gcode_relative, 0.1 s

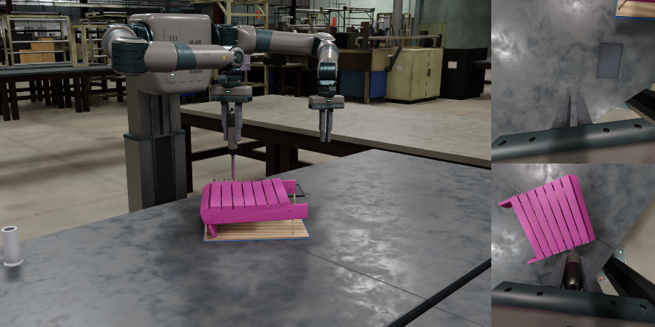R 496 -88 251, 0 0 -100, -92 -38 0, 30. L 505 379 180, 0 0 -100, -48 -88 0, 12. Base. Camera 1766 -1172 582, -72 65 -24, 67 74 -1

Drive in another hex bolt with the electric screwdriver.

T1 G91 G1 X0.5 Y0.1 Z2.2 A0.0 B0.0 C0.0 S0.3
